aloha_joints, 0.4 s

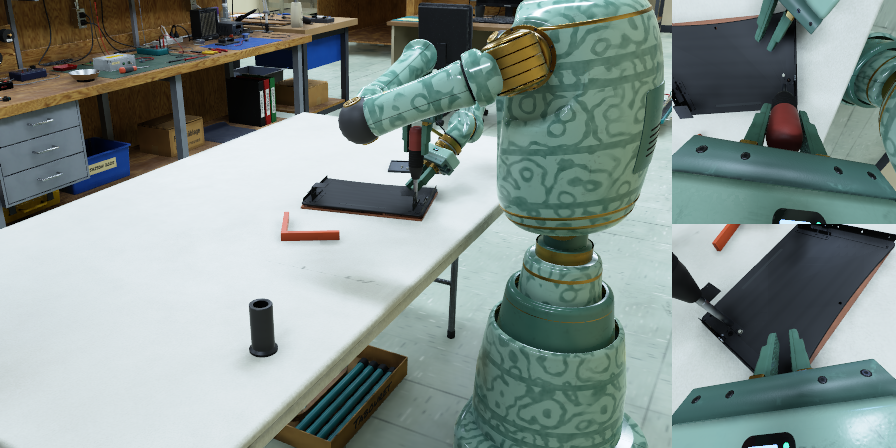R joints 85 41 -128 119 -6 -32 -85, 406 -57 30, 39 67 -64, 87 -50 0, 16. L joints 74 18 -74 119 124 -137 52, 361 33 161, 0 0 -100, -100 9 0, 36. Torso joints 296. Base. Camera -322 1530 648, 48 -79 -38, -86 -51 -2
[1.285, 0.313, -1.292, 2.071, 2.166, -2.398, 0.901, 0.33, 1.483, 0.710, -2.238, 2.070, -0.113, -0.557, -1.478, 0.15, 0.296, 0.000, 0.000, 0.000]

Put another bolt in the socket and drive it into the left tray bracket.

[1.286, 0.313, -1.293, 2.070, 2.165, -2.397, 0.899, 0.24, 1.484, 0.706, -2.242, 2.065, -0.107, -0.558, -1.478, 0.15, 0.295, 0.000, 0.000, 0.000]
